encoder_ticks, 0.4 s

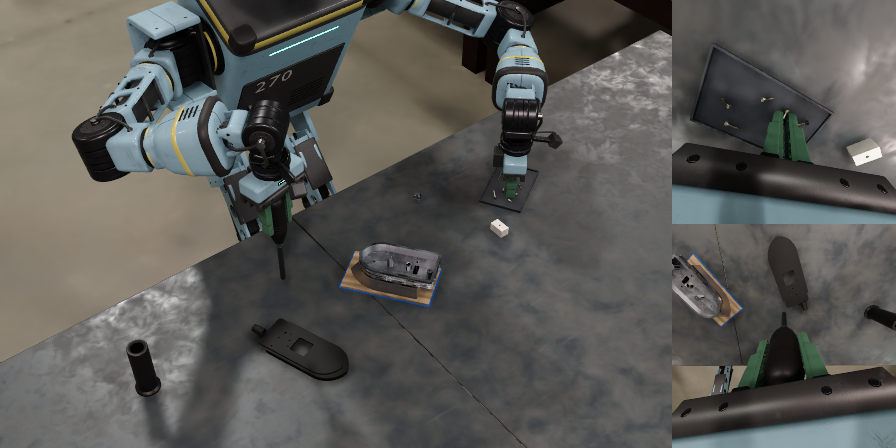R joints 126 52 -81 97 98 -105 34, 514 -299 1042, -1 0 -100, 22 -98 0, 35. L joints 81 51 -65 99 68 -88 -90, 500 304 775, 0 -1 -100, 73 -69 1, 5. Torso joints 397. Base. Camera 1573 -868 2164, -61 40 -69, 58 81 -4
3484,2637,1125,3153,3162,854,2436,35,2969,2634,1306,3178,2820,1042,1024,5,397,0,0,2048

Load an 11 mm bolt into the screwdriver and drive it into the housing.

3485,2636,1125,3152,3162,852,2436,0,2970,2632,1307,3167,2821,1045,1015,7,397,0,0,2048
